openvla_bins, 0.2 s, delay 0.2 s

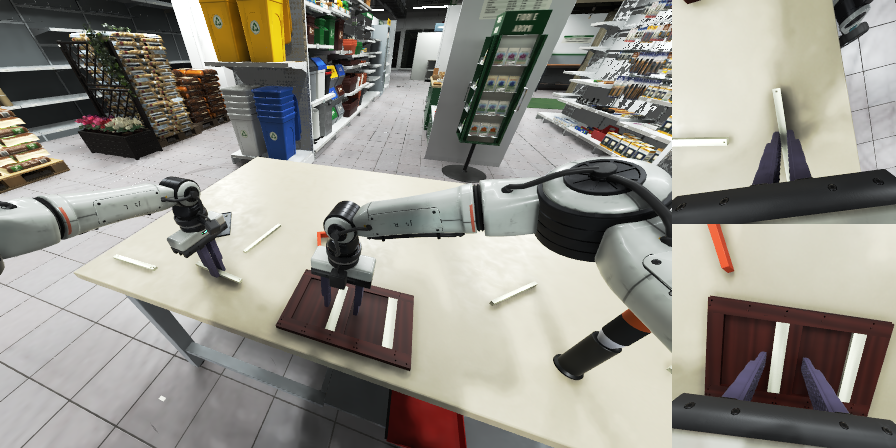R 15 201 561, 0 79 61, 95 19 -24, 62. L -345 134 656, 0 79 61, -40 56 -73, 12. Base. Head 2 38. Camera 527, 0 -79 -61

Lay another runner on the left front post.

117 128 116 128 107 141 124 146 119 109 134 147 126 0 128 128 128 128 128
